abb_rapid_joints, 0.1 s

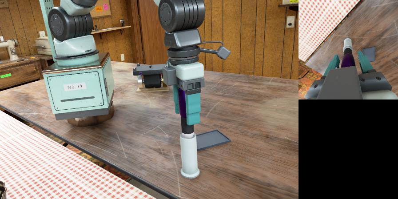R joints 39 47 -17 94 18 42 101, 329 -439 166, 0 0 -100, -23 97 0, 60. Camera 243 -975 408, 0 94 -35, 99 -4 -10
MoveAbsJ [39.5,46.6,-17.1,94.1,18.5,42.1,101.5], vmax, fine, tool0;
g_MoveTo 60.1;

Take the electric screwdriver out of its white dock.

g_MoveTo 20.1;
